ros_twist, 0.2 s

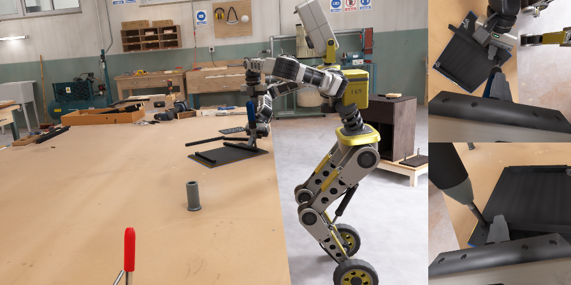R 417 140 37, 37 74 -57, 90 -44 0, 0. L 385 155 201, 0 -1 -100, -94 34 0, 0. Base. Camera 317 1846 521, 15 -95 -26, -99 -13 -8

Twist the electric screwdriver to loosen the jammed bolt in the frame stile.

right_twist: {linear: {x: 0.000, y: 0.000, z: 0.000}, angular: {x: 0.00, y: 0.00, z: 0.00}}
right_gripper: {position: 0.000}
left_twist: {linear: {x: 0.000, y: 0.000, z: 0.000}, angular: {x: 0.00, y: 0.00, z: 0.00}}
left_gripper: {position: 0.000}
cmd_vel: {linear: {x: 0.000, y: 0.000}, angular: {z: 0.00}}
